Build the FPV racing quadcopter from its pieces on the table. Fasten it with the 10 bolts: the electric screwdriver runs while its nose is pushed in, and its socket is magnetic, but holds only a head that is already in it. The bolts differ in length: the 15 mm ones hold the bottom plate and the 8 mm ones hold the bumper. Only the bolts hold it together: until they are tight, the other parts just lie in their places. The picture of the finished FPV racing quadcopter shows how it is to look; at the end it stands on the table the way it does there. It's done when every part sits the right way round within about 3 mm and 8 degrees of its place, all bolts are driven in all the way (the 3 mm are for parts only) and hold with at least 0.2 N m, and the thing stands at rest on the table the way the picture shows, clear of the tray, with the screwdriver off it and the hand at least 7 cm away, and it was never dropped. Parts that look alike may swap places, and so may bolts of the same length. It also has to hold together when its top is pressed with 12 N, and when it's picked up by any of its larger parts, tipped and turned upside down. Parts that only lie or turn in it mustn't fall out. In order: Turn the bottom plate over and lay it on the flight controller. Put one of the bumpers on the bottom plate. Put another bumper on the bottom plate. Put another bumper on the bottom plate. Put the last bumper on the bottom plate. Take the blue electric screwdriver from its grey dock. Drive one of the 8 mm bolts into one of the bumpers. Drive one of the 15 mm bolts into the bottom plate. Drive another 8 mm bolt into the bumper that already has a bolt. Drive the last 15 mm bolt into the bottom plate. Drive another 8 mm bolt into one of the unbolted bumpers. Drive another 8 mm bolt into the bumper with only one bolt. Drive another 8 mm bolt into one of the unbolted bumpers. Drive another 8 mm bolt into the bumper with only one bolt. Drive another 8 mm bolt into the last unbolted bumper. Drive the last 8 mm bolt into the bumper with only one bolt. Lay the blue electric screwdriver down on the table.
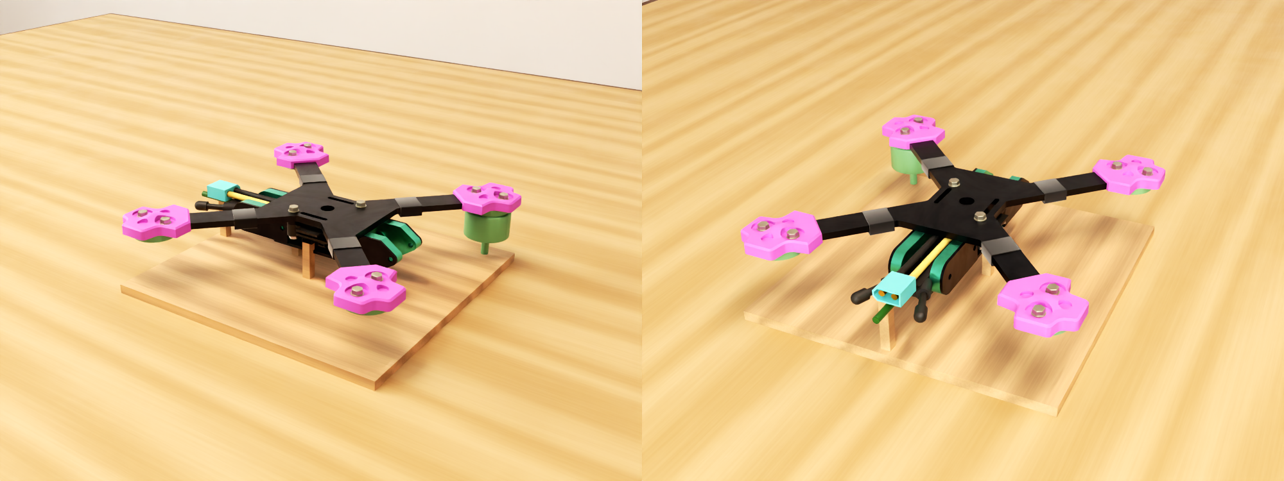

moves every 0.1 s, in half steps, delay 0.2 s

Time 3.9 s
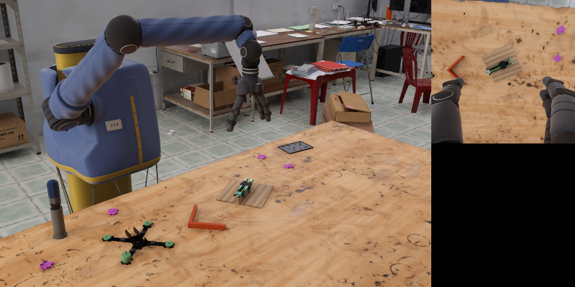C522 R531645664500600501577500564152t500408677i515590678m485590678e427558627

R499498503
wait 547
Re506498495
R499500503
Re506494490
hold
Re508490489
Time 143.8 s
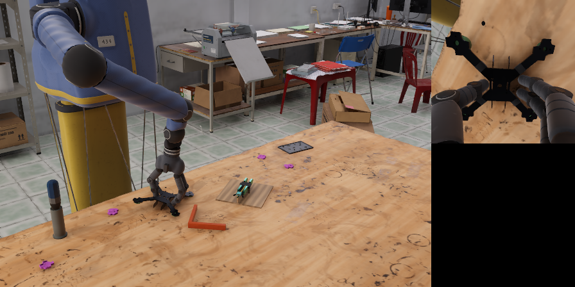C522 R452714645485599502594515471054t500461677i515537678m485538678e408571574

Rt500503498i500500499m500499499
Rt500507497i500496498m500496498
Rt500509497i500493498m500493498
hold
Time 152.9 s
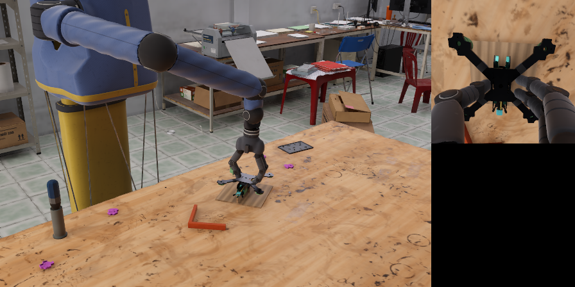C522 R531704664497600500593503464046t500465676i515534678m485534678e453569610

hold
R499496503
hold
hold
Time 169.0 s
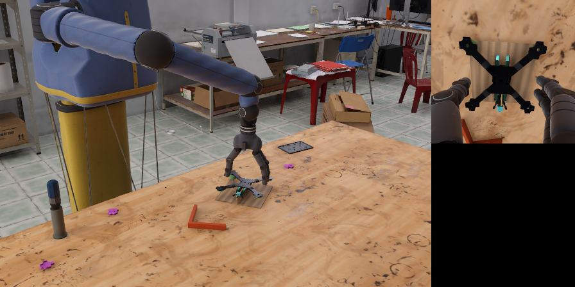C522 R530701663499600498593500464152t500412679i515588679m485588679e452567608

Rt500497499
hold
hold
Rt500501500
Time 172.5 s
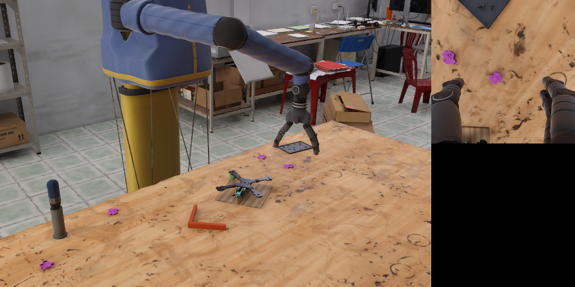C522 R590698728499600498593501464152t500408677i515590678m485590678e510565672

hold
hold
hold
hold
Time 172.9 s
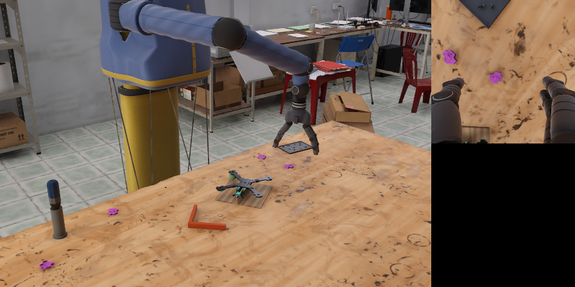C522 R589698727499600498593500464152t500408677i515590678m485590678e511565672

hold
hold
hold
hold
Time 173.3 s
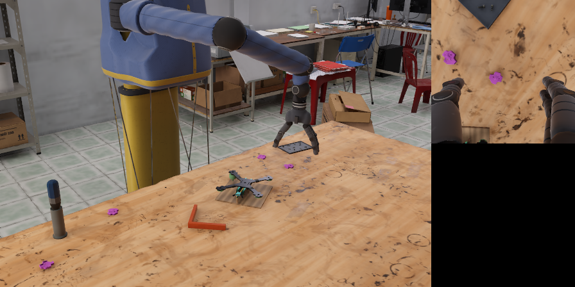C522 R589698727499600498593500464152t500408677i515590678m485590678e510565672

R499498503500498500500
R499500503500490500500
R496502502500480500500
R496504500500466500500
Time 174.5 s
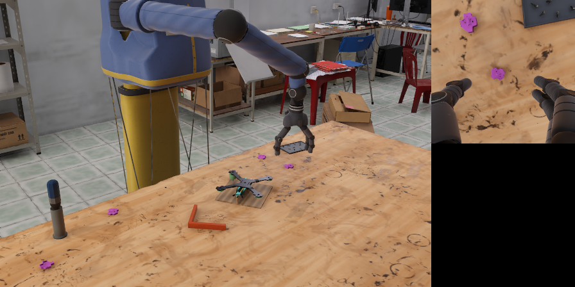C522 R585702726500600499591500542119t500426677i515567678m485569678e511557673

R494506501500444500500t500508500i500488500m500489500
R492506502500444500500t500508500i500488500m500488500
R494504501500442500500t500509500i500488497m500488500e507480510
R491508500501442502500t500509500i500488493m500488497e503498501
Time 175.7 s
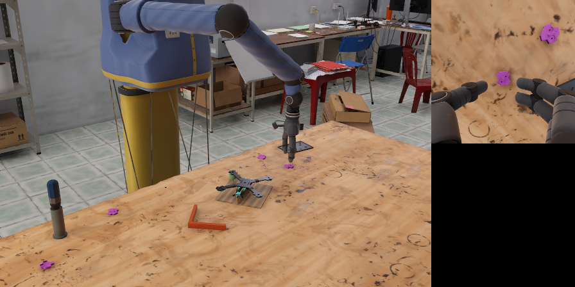C522 R582707725500600501496499600048t500463663i515533660m485533660e513553675

R496512502498484501500t500501503i500495498m500495498
R495522503500492500500t500503500i500494499m500494499e498532496
R500518500t500505496i500496499m500496499
R496516502t500504496
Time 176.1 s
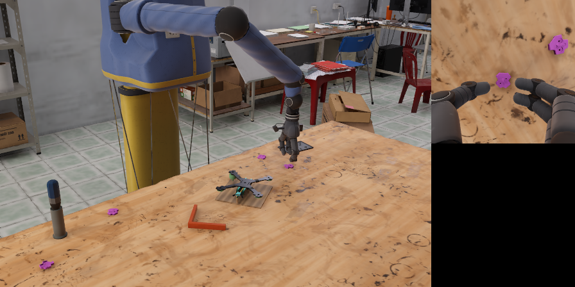C522 R582711725499600501482499598038t500467663i515527659m485527659e513557674

R497508504t500499496i500505501m500505501
Rt500498498
hold
Rm500502501
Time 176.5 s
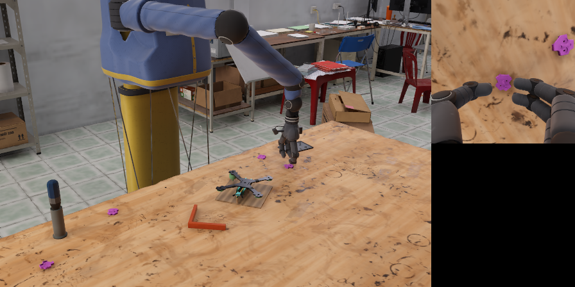C522 R581713725499600501483499598041t500467659i515531659m485531659e513559674

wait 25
R501500502
R501512502
R502524504
R500528504
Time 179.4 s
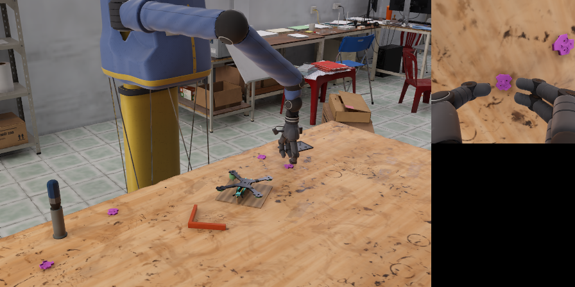C522 R582715725499600501483499598043t500467659i515532660m485532660e513560674

R500524504e498538501
R501518502e493542495
R499516503e493540495
R497514504
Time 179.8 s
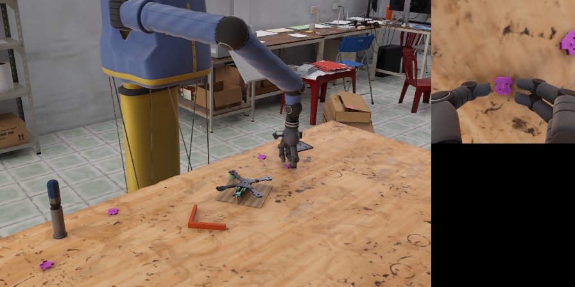C522 R582720725499600501483499598043t500467659i515532660m485532660e512566674

R501504502
hold
hold
R499498503
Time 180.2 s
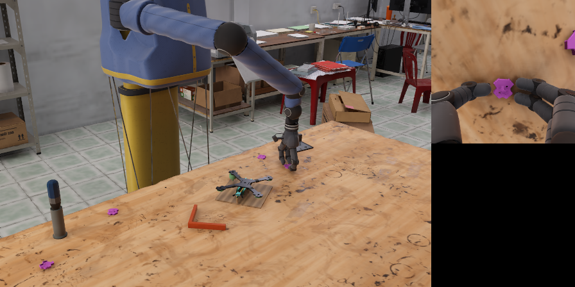C522 R582721726500600501483499598042t500467659i515532660m485532660e512570674

hold
hold
hold
R501500502
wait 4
R499500503
Rt500506500i500496500m500495500
R501502502
Ri500496500m500495500
Rt500503500i500496500m500495500
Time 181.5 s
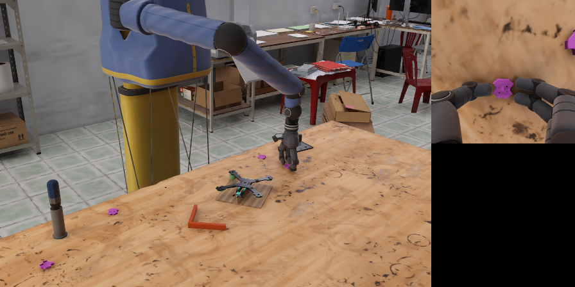C522 R582722726500600501483499598036t500471658i515529660m485529660e512570674

Ri500496500m500495500
Rt500502500i500496500
Rt500503500i500497500
Rt500500499i500500499m500499500
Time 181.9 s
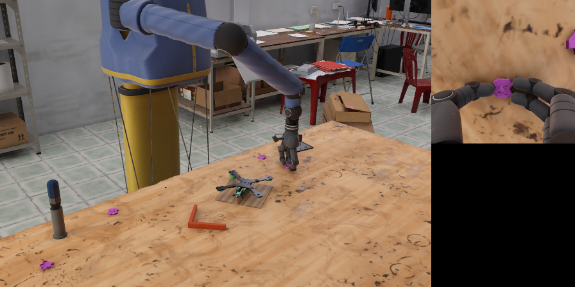C522 R582722725500600500483500598029t500473659i515525660m485524660e512570674

R499498503t500501499i500499499m500498499
R498490501
R496478497t500503499i500498500m500497499
R497466493
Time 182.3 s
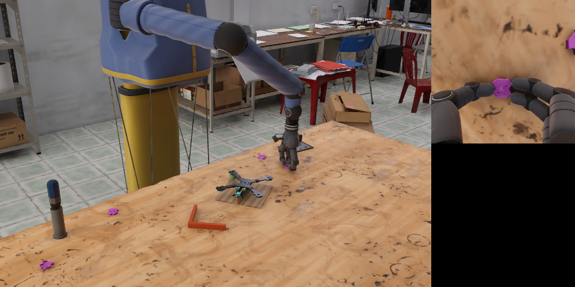C522 R582721725500600501483499598029t500472658i515524659m485524660e512570674

R494454487498498501500
R488442479498494501500i500498500
R483432464500490500500e474442470
R477430447501488502500
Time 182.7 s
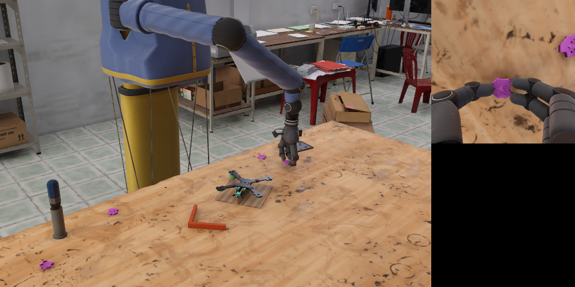C522 R580710721500600500480500598029t500472658i515524660m485524660e509563670

R472438427501488502500t500504499i500497499
R464460415501486502500
R466472406500486500500e446464453
R466488407500486500500
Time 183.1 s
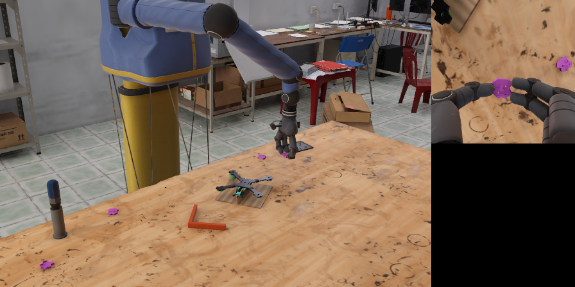C522 R574700708499600500472500596029t500473659i515524660m485524660e500550661

R466496410500488500500
R464500411500488500500e453488463
R463508423499490503500
R470512441498492501500e465512474
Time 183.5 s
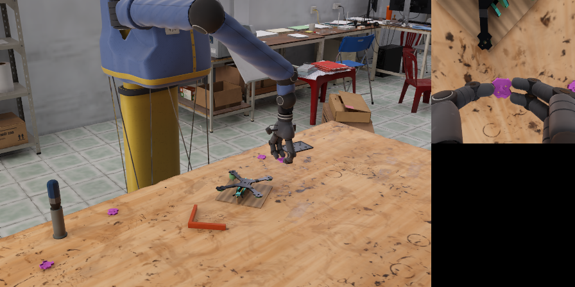C522 R566699686500600501461499592029t500473659i515524660m485524660e489546652

R476518465e465534474
R484518481500498500500e473540477
R491512491m500497500
R496506497
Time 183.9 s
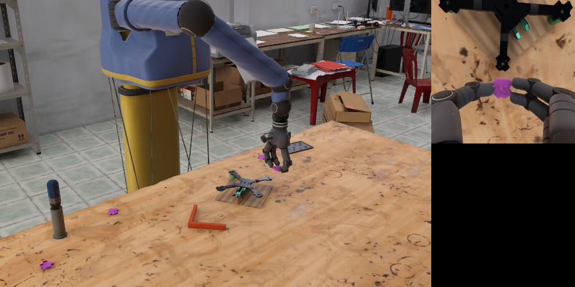C522 R561703679500600501459499591029t500473659i515524660m485524660e481550646

hold
Rm500497499
hold
R499498503
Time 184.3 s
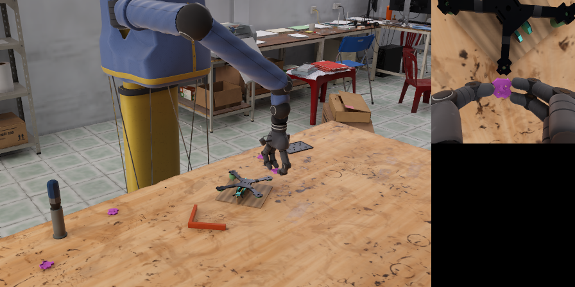C522 R561704678499600501459499591029t500473659i515524660m485524660e481551646

hold
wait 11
R496498502497500499500e494512496
R487502500488500494500e484524490
R477506498479502493500e480530485
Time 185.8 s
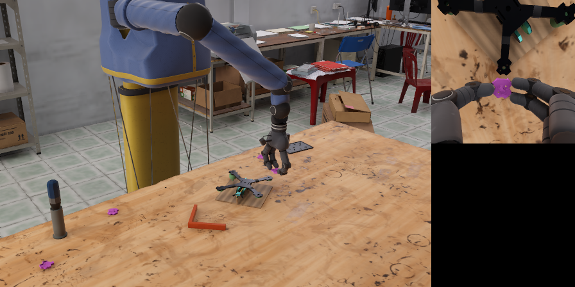C522 R560704678500600499459501591029t500473659i515524660m485524660e481551646

R469506495472502489500
R470512497472502489500
R473514500479502493500
R482508500484500494500
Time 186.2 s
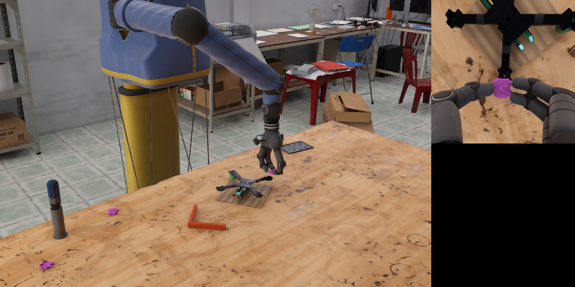C522 R555706676507598483461518590029t500473659i515524660m485524660e478554644

R491508500492500497500e496520497
R496508502e490528494
hold
Rt500503499
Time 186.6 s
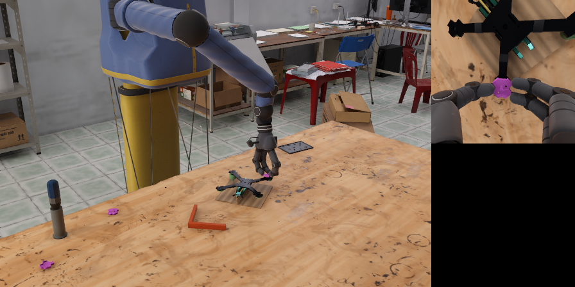C522 R553708675509597477461525589029t500473659i515524660m485524660e478558644

hold
R500498504
hold
hold
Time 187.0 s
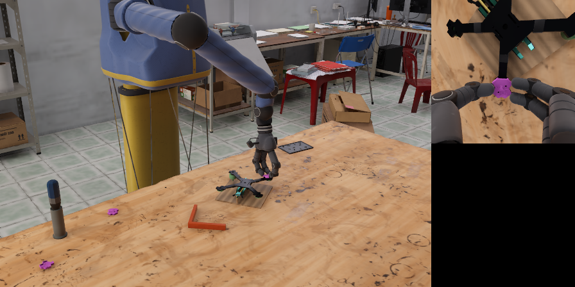C522 R553708676509597477461525589029t500472659i515524660m485523660e478558644

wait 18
R498498501
R497500499
R498502501
hold
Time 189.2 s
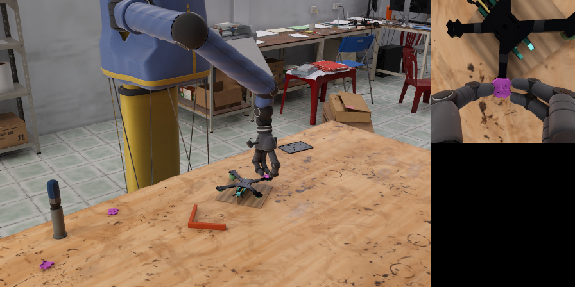C522 R552709675509597477461525589029t500472659i515524660m485523660e477558643

R500500500
R502498499
R502498499501500502500
R502498499506500504500
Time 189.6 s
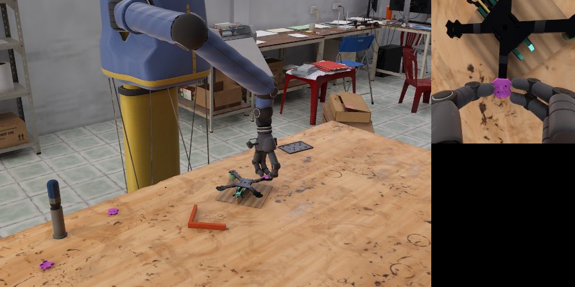C522 R553709675509597477461525589029t500472659i515524660m485523660e477558643

R502500499514500506500
R501502497519500507500
R501502497520500508500
R502500499520500508500
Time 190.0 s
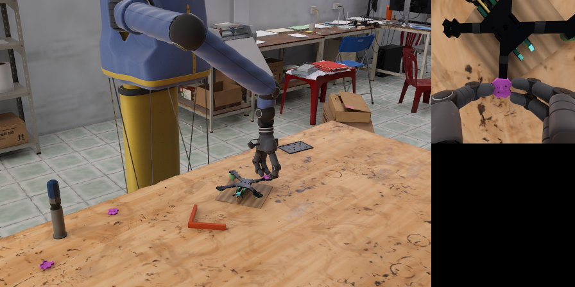C522 R553709675505599485461516591029t500473659i515524660m485524660e475559642

R502500499517500507500
R500500500514500506500
R501498502509500505500
R501498502505500502500
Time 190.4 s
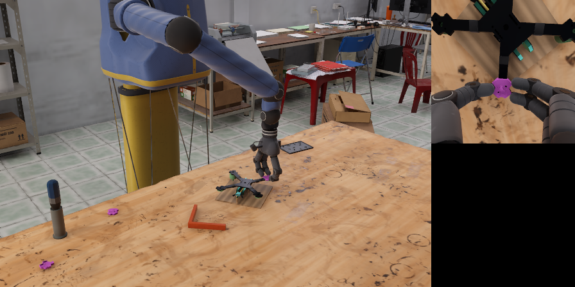C522 R553710674499600497460502592029t500473659i515524660m485523660e472561640

R501498502503500501500t500504498i500497499m500497499
hold
hold
hold
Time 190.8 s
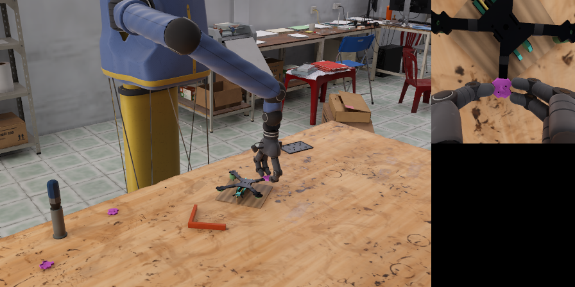C522 R553710674498600500460499592029t500473659i515524660m485524661e472561640

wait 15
Rt500502499i500498499m500498499
Rt500501500i500499500m500499500
Rt500499500i500501500m500501500
Rt500497500i500503500m500503500
Rt500495500i500505500m500505500
Ri500505500m500506500
Ri500504500
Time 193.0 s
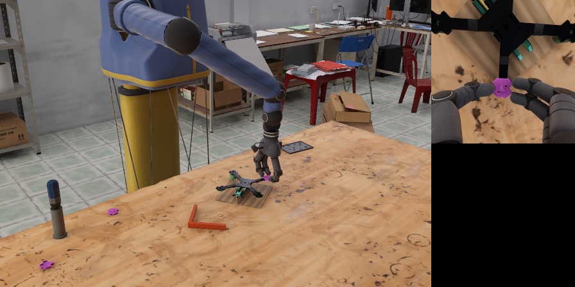C522 R553710674498600500460499592034t500470659i515527660m485526661e472561640

hold
hold
hold
hold
Rm500500499
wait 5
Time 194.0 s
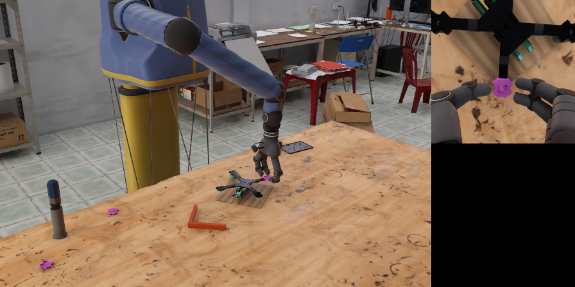C522 R553710674498600500460499592040t500468659i515530660m485530660e472561640

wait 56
R500494504
R500484504
R500472504
R498460510e499474498
R497454521500498500500t500499499i500501500m500501500
R499458540500494500500
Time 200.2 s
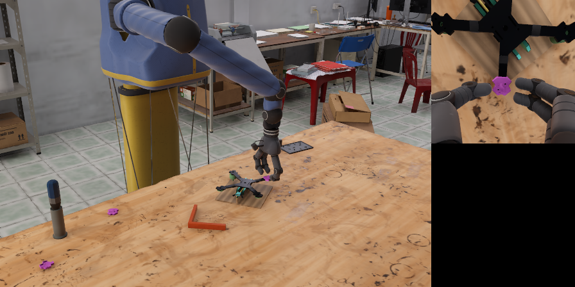C522 R553706675499600500460500592040t500468659i515530660m485530660e471558640

R500472560501488502500
R507476579500480500500
R508484594500472500500e544490527
R504494600500470500500
